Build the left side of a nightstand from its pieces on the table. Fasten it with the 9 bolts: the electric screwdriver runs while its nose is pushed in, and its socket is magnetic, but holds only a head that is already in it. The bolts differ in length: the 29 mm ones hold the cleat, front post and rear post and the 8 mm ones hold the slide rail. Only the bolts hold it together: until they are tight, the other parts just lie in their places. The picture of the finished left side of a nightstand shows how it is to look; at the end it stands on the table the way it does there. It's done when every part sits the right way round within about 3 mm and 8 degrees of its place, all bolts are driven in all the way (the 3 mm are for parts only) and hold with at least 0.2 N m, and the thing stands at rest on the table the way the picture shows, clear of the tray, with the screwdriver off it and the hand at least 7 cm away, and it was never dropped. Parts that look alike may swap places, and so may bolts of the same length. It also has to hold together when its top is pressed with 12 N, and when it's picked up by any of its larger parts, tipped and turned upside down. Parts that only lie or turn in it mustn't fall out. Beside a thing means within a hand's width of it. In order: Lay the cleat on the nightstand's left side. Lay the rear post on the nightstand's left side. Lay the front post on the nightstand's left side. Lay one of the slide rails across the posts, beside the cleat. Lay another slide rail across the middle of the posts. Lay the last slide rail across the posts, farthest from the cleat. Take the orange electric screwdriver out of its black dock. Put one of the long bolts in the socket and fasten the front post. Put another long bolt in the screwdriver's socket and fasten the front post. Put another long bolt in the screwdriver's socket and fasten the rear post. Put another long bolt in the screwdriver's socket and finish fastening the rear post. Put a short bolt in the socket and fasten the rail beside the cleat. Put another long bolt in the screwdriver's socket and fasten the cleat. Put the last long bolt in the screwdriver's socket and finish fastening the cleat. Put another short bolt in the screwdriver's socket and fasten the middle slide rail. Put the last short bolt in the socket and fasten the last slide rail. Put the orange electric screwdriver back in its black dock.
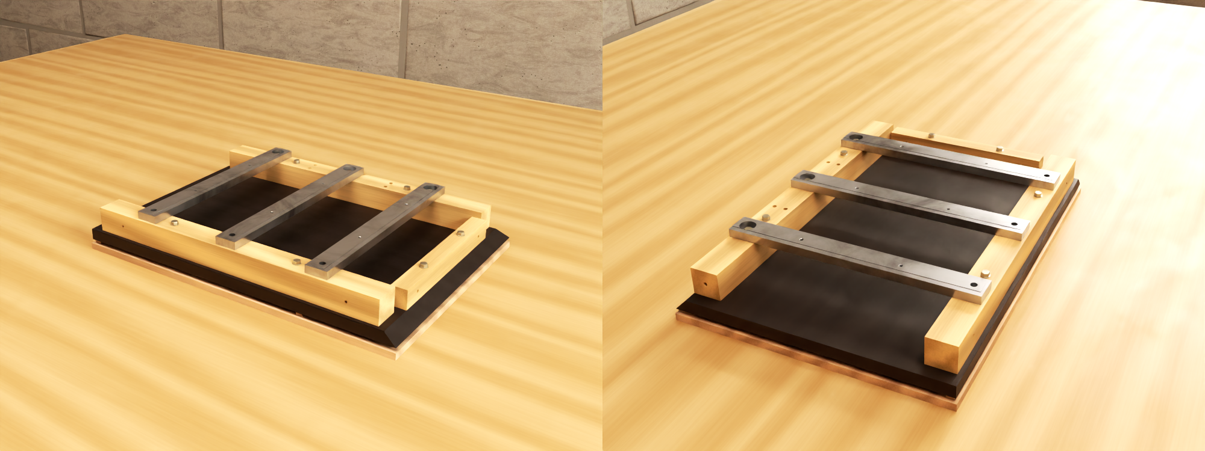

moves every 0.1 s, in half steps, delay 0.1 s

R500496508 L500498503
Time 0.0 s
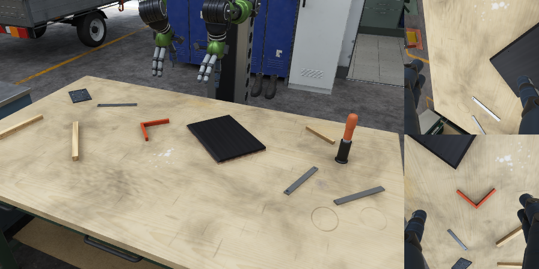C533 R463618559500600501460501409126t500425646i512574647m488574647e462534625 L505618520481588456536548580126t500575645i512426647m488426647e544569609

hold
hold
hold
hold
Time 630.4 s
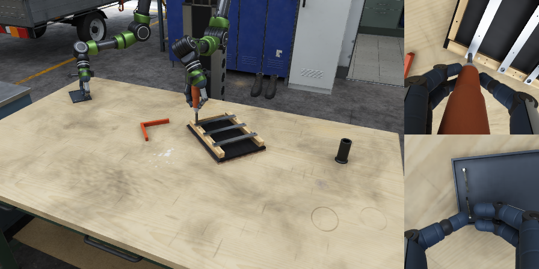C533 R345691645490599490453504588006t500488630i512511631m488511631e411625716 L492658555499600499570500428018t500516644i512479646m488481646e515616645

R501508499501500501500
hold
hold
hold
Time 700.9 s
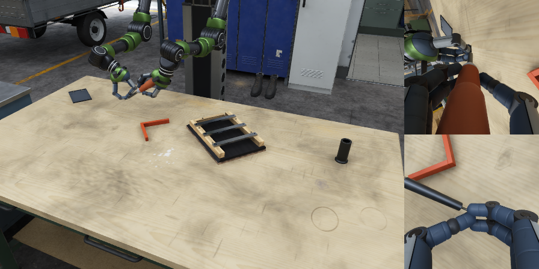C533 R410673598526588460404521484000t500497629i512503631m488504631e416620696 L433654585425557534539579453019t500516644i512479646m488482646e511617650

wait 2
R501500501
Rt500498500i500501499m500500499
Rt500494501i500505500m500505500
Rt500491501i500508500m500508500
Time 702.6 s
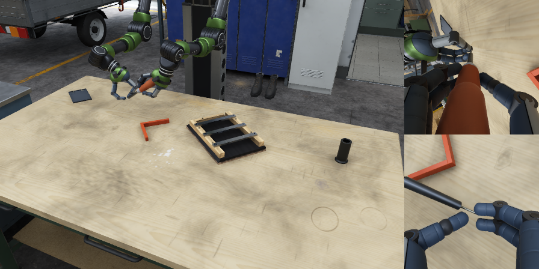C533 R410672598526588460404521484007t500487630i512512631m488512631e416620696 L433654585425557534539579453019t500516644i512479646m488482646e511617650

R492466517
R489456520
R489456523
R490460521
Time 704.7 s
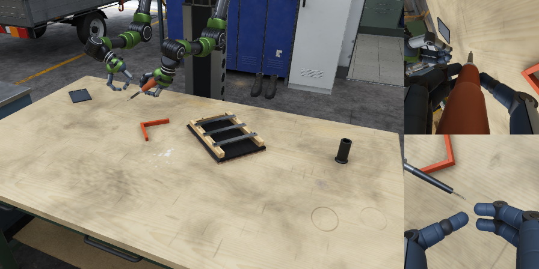C533 R403664603523587457403515478008t500487630i512512631m488512631e415621700 L438653585429562533542575450019t500516644i512479646m488482646e513618651

R436504516479472530500 L592474495482508473500
R432506514477470531500 L598474495483508472500
R431506516479470533500 L599474494483508472500
R431506516479470533500 L598474495481510470500
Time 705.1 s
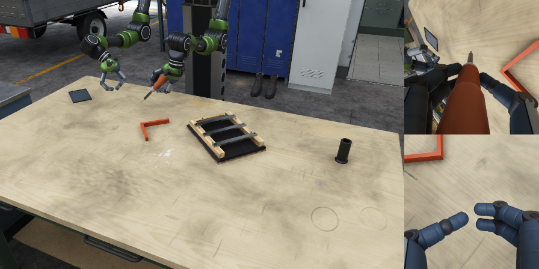C533 R393665605517585450407496463008t500487630i512512631m488512631e413621700 L452650584439574529549564441019t500516644i512479646m488482646e516620653

R431506516479470533500 L598474495481510470500m500515494
R431506516477470531500 L596474497481510470500
R431506516477470531500 L596474497481508470500
R431506516479472533500 L598474495481508470500
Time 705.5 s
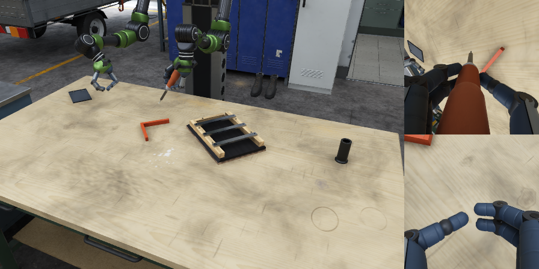C533 R381666607512580442417476450008t500487630i512512631m488512631e410621702 L468647583453585524555549432019t500516644i512479646m488482646e519621655

R431506516478472534500 L598474495481508470500
R429506517478470534500 L598476495480510472500
R431508519479470533500 L598476495481510470500
R429508520480470531500 L598476495481508470500
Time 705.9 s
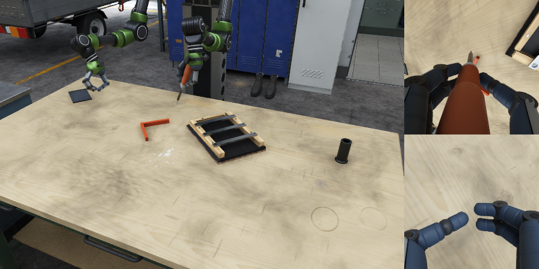C533 R370667609508574433432455442008t500487630i512512631m488512631e408621703 L484644582468593516558533425019t500516644i512479646m488482646e522623658

R434508524485470530500 L598476495481508470500
R436508530493468530500 L599478497481508470500
R442508538502466527500 L598480495483508472500
R449510545511466525500 L590484497483508475500
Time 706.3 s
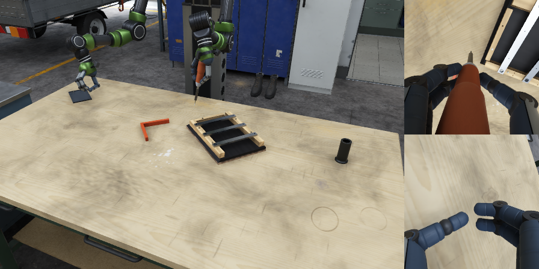C533 R359669613508570429451441436008t500487630i512512631m488512631e405620704 L499640580484598507558515420019t500516644i512479646m488482646e525624662

R452510551518466524500 L576492497486506477500
R454512555521464524500 L558504498489506483500
R454510555523464525500 L540518500493504487500
R455512557524464524500 L521528501
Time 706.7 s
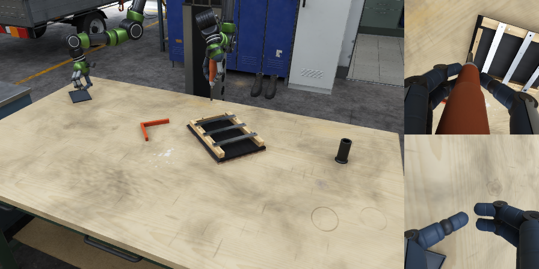C533 R351671621512577437473442423008t500487630i512512631m488512631e402618702 L511640580496600500557503418019t500516644i512479646m488482646e527626666

R455512557524464524500 L511532503
R456512555524464524500 L504528501
R456512555524464524500 L501520501
R456514555524464524500 L501512501
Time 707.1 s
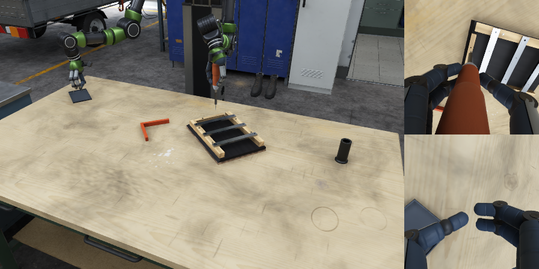C533 R344673630513586450497450413008t500487630i512512631m488512631e399617701 L513645579498600499556500417019t500516644i512479646m488482646e528627669

R456514555523464525500
R456512555523464525500
R456512555523466525500
R458512557524466524500
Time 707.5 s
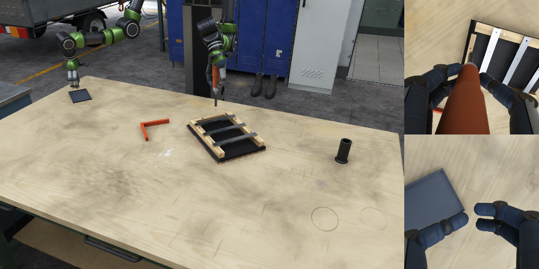C533 R336676639509593463521462410008t500487630i512512631m488512631e399617702 L513646579498600499556500417019t500516644i512479646m488482646e528627669

R458512557524464524500
R458512557524464524500
R455514557524464527500
R456514555523464525500
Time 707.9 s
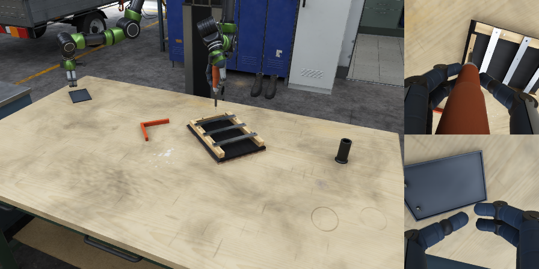C533 R329678648503597477542478412008t500487630i512512631m488512631e400618703 L513646579498600499556500417019t500516644i512479646m488482646e528627669

R458512554523466525500
R461510551521468524500
R466510545518472521500
R473508535514478517500
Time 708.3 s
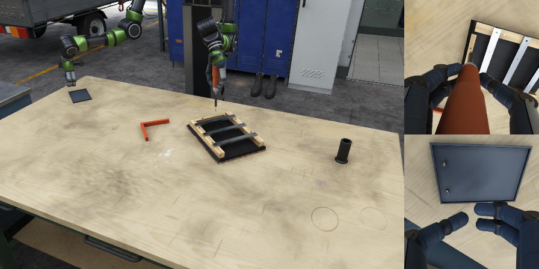C533 R322681657493599489560495420008t500487630i512512631m488512631e402619706 L513646579498600499556500417019t500516644i512479646m488482646e528627669

R482504524510484510500
R492502514
hold
hold
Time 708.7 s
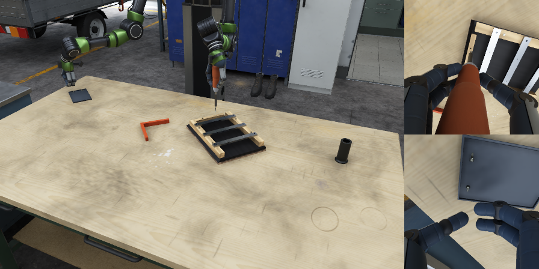C533 R319682660489599493567502426008t500487630i512512631m488512631e403620707 L513646579498600499556500417019t500516644i512479646m488482646e528627669

hold
hold
hold
hold
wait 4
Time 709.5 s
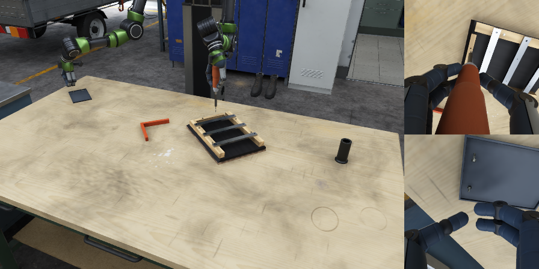C533 R319682660489599493567503426008t500487630i512512631m488512631e403620707 L513646579498600499556500417019t500516644i512479646m488482646e528627669

hold
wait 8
Li500520493
hold
hold
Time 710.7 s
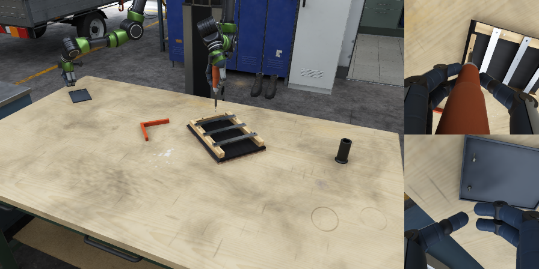C533 R319682660489599493567503426008t500487630i512512631m488512631e403620707 L513646579498600499556500417019t500516644i512479646m488482646e528627669

hold
hold
hold
hold
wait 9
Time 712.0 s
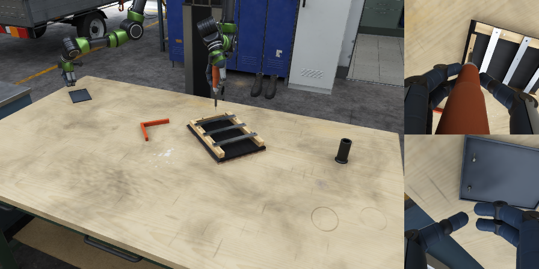C533 R319682660489599493567503426008t500487630i512512631m488512631e403620707 L513646579498600499556500417019t500516644i512479646m488482646e528627669

hold
hold
hold
hold
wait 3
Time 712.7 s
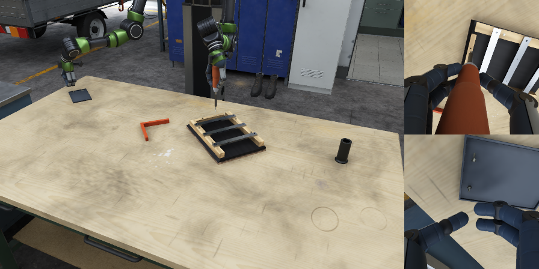C533 R319682660489599493567503426008t500487630i512512631m488512631e403620707 L513646579498600499556500417019t500516644i512479646m488482646e528627669

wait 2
L501500504
L503504506
L504508507
L506510506
L506510506
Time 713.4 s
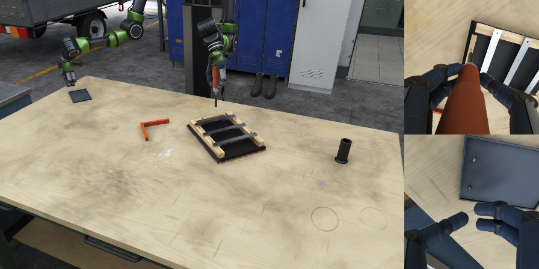C533 R319682660489599493567503426008t500487630i512512631m488512631e403620707 L513648580498600499556500417019t500516644i512479646m488482646e529627671

L504510504
L501510504
L501508504
L501508501
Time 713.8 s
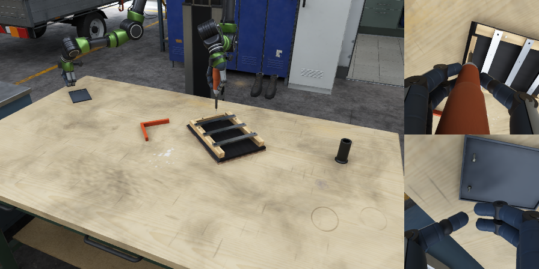C533 R319682660489599493567503426008t500487630i512512631m488512631e403620707 L514650580498600499556500417019t500516644i512479646m488482646e529627672

L501506501i500520492
L500506500
L500504500
L501504501t500481492
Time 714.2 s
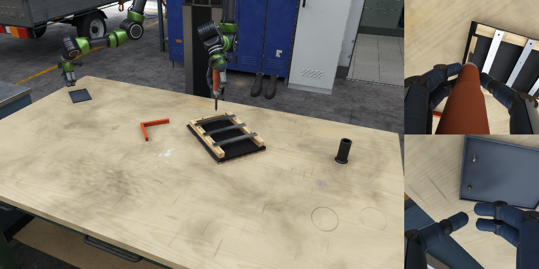C533 R319682660489599493567503426008t500487630i512512631m488512631e403620707 L514651580498600499556500417019t500516644i512479646m488482646e529627672

L501504501
L501506501
L501508501
L503510503
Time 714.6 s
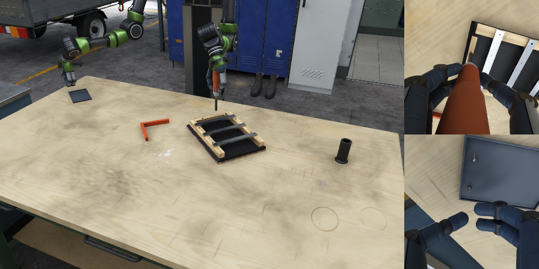C533 R319682660489599493567503426008t500487630i512512631m488512631e403620707 L514652580498600499556500417019t500516644i512479646m488482646e529627672

L503510503
L501512501
L501512501
L501510501
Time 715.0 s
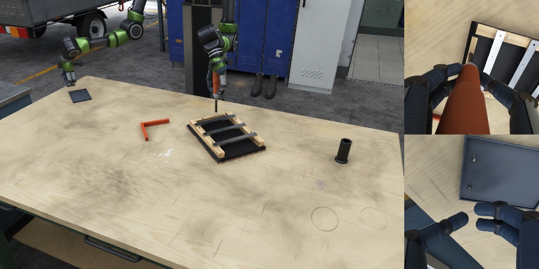C533 R319682660489599493567503426008t500487630i512512631m488512631e403620707 L514655580498600499556500417019t500516644i512479646m488482646e530627673

L501508501
L501506501
L501506501
L501504501
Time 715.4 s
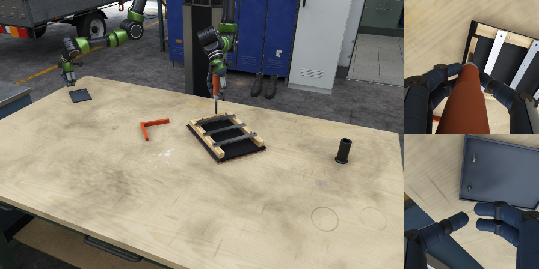C533 R319682660489599493567503426008t500487630i512512631m488512631e403620707 L514656580498600499556500417019t500516644i512479646m488482646e530628674

L501504501
L501504501
L501498501
hold
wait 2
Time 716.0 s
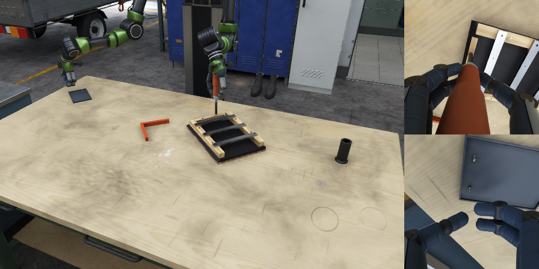C533 R319682660489599493567503426008t500487630i512512631m488512631e403620707 L514657580498600499556500417019t500516644i512479646m488482646e530628674

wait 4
L501500501
L501506501
L501512501
L501516501
L501518501
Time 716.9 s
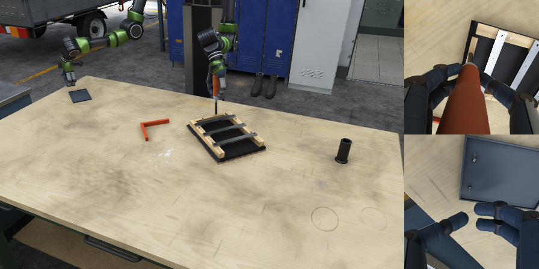C533 R319682661489599493567503426008t500487630i512512631m488512631e403620707 L514657580498600499556500417018t500516644i512479646m488482646e530628674

L501518501m500514495
L503518503
L503520503
L503522503
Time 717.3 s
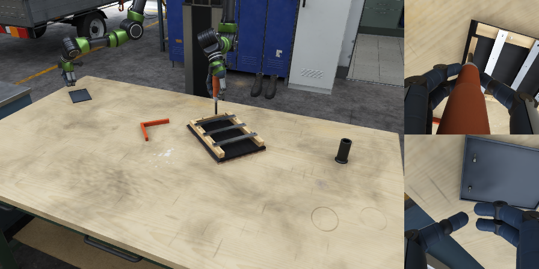C533 R319682661489599493567503426008t500487630i512512631m488512631e403620707 L514658580498600499556500417018t500516644i512479646m488482646e530627674

L503524503t500480490i500518494m500515494
Lt500480491
L503524503
hold
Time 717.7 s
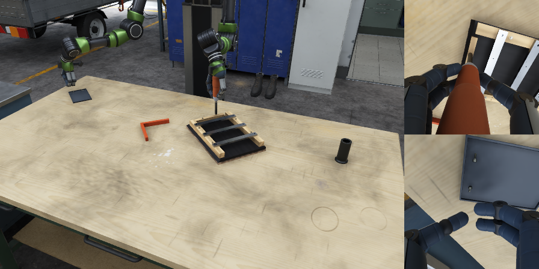C533 R319682661489599493567503426008t500487630i512512631m488512631e403620707 L514658580498600499556500417018t500516643i512478646m488482645e530627674

hold
hold
hold
hold
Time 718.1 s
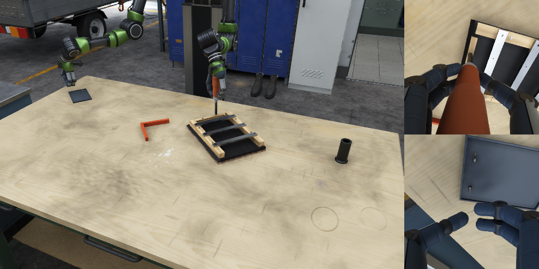C533 R319682661489599493567503426008t500487630i512512631m488512631e402620707 L514658580498600499556500417018t500516643i512478646m488482645e530628674

hold
hold
hold
R504504501 L501524504
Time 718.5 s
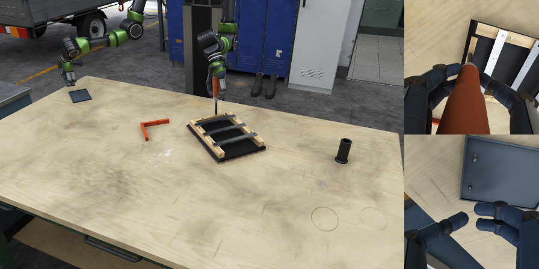C533 R319682661489599493567503426008t500487630i512512631m488512631e402620707 L514658580498600499556500417018t500516643i512478646m488482645e530628674

R507514501
R510528504
R513542507500498503500 Lm500515495
R513546507 L504524504
